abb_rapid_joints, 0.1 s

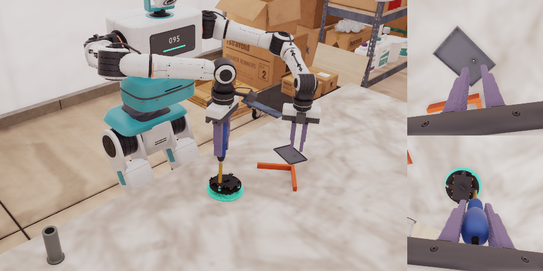R joints 106 25 -105 82 -75 84 34, 522 -124 187, 0 0 -100, 34 -94 -1, 35. L joints 78 38 -86 76 82 -84 -17, 547 246 50, 1 0 -100, 82 57 0, 22. Torso joints 332. Base. Camera 1320 -933 911, -63 58 -51, 67 74 1
T_ROB_R: MoveAbsJ [105.7,25.2,-104.8,81.6,-74.6,84.2,33.8], vmax, fine, tool0;
T_ROB_R: g_MoveTo 34.5;
T_ROB_L: MoveAbsJ [77.7,38.0,-86.3,76.3,81.7,-83.9,-16.5], vmax, fine, tool0;
T_ROB_L: g_MoveTo 22.1;
Set_torso [332.2];
Set_base [0.0,0.0,0.0];

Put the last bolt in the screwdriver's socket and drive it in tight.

T_ROB_R: MoveAbsJ [105.8,25.2,-104.7,81.6,-74.5,84.3,33.8], vmax, fine, tool0;
T_ROB_R: g_MoveTo 24.6;
T_ROB_L: MoveAbsJ [77.6,38.1,-86.3,76.5,81.6,-83.8,-16.5], vmax, fine, tool0;
